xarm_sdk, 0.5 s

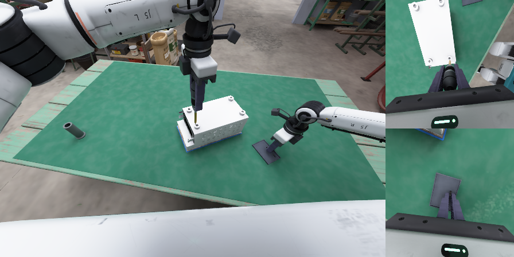R 408 -399 18, -1 0 -100, 49 -87 -1, 8. L 473 -35 275, 0 -1 -100, -95 -30 0, 30. Base. Camera 143 -4 585, 58 -3 -81, -5 -100 0
right.set_servo_cartesian([407.6, -399.2, 18.3, -179.7, 0.5, 29.4])
right.set_gripper_position(52)
left.set_servo_cartesian([473.5, -34.6, 274.6, 179.8, -0.3, -72.7])
left.set_gripper_position(197)
base.move(0.0, 0.0, 0.0)

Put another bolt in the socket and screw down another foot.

right.set_servo_cartesian([406.9, -399.1, 14.2, -180.0, 0.1, 29.9])
right.set_gripper_position(60)
left.set_servo_cartesian([473.3, -34.7, 275.4, 179.8, -0.3, -72.7])
left.set_gripper_position(0)
base.move(0.1, -0.2, 0.0)
